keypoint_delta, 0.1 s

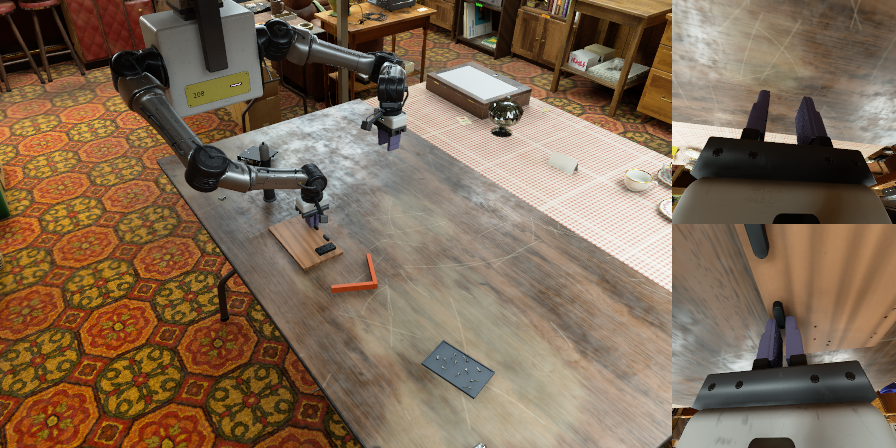R -102 1056 1371, -6 99 9, -84 0 -54, 9. L 141 800 1418, 0 100 0, -55 0 84, 35. Base. Camera 1083, -1 62 79, 100 2 0

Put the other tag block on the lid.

R500501500513500508487500492 L500500500
